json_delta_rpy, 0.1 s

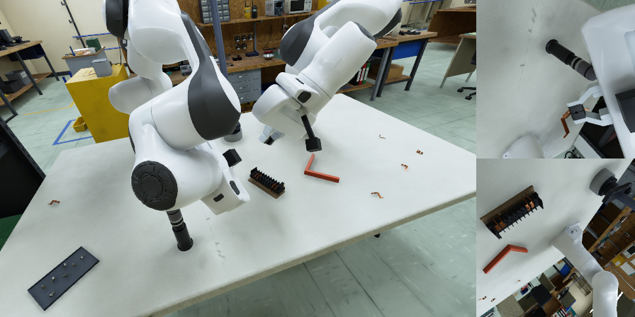R 558 -163 1022, -69 51 -52, -71 -30 64, 1. L 574 -61 1082, -10 -67 -74, 35 -72 60, 12. Camera 993 -254 1360, -78 21 -59, 31 95 -7

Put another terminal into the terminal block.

{"right": {"position": {"x": 6.2, "y": 0.0, "z": 1.8}, "rotation": {"roll": 5.6, "pitch": -2.5, "yaw": 2.3}, "grip": 0.00}, "left": {"position": {"x": 3.1, "y": -8.7, "z": 2.6}, "rotation": {"roll": -0.8, "pitch": 1.3, "yaw": 1.5}}}
